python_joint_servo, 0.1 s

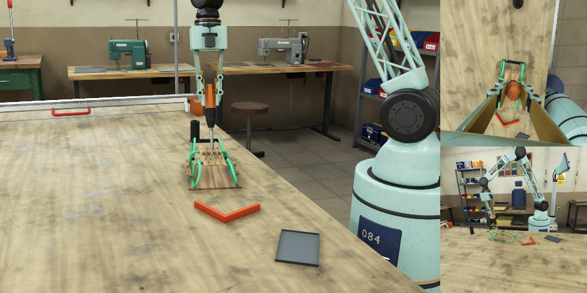R joints 79 25 106 8 56 40, 200 -628 239, 9 15 -98, -83 56 1, 33. Torso joints 9. Base. Camera 1208 527 547, -64 -70 -30, -74 67 1
arm.servo_j([1.372, 0.432, 1.859, 0.139, 0.977, 0.707])
arm.gripper.move(0.033)
torso.move(0.009)
base.move(0.000, 0.000, 0.000)

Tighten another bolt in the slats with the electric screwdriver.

arm.servo_j([1.400, 0.460, 1.824, 0.169, 1.018, 0.663])
arm.gripper.move(0.000)
